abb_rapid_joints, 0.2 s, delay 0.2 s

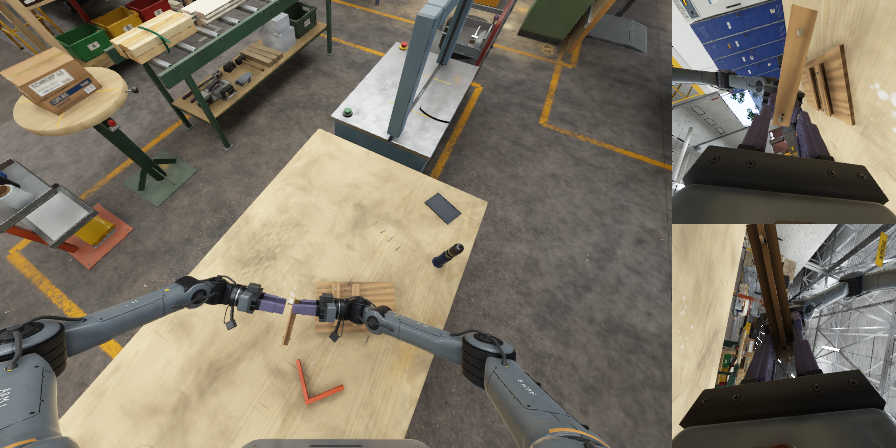R joints 22 20 -86 69 5 48 88, 299 127 163, 5 99 17, -48 -12 87, 28. L joints 44 57 -101 86 -18 56 82, 301 176 170, -18 -96 -22, 47 11 -87, 38. Torso joints 579. Base. Head 0 64. Camera 222 0 931, 44 0 -90, 0 -100 0
T_ROB_R: MoveAbsJ [22.3,19.8,-86.4,69.4,4.5,48.0,88.5], vmax, fine, tool0;
T_ROB_R: g_MoveTo 27.7;
T_ROB_L: MoveAbsJ [44.5,57.3,-101.4,86.2,-17.9,56.1,82.2], vmax, fine, tool0;
T_ROB_L: g_MoveTo 38.0;
Set_torso [578.5];
Set_base [0.0,0.0,0.0];
Set_head [0.1,64.1];

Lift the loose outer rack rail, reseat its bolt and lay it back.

T_ROB_R: g_MoveTo 0.0;
T_ROB_L: MoveAbsJ [41.1,57.3,-103.1,84.6,-16.8,58.6,78.3], vmax, fine, tool0;
T_ROB_L: g_MoveTo 44.1;
Set_base [0.1,0.1,0.0];
Set_head [0.2,64.1];
